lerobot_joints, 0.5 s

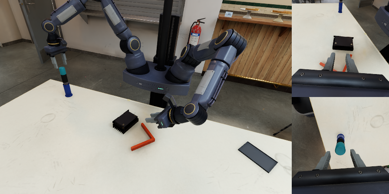R joints 33 17 -19 90 -7 59 -131, 331 -551 989, 0 3 -100, 99 -10 0, 56. L joints 16 55 12 78 22 69 56, 507 95 924, -24 -78 -58, -95 30 0, 30. Torso joints 541. Base. Camera 1037 223 1420, -78 -24 -57, -33 94 6
{"right_j1.pos": 32.7, "right_j2.pos": 17.3, "right_j3.pos": -18.8, "right_j4.pos": 90.0, "right_j5.pos": -7.4, "right_j6.pos": 59.3, "right_j7.pos": -131.1, "right_grip.pos": 51, "left_j1.pos": 15.8, "left_j2.pos": 54.7, "left_j3.pos": 11.6, "left_j4.pos": 78.2, "left_j5.pos": 22.1, "left_j6.pos": 69.2, "left_j7.pos": 56.3, "left_grip.pos": 27, "t1.pos": 541.2, "forward.pos": 0.0, "left.pos": 0.0, "turn_left.pos": 0.0}

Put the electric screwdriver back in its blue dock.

{"done": true}
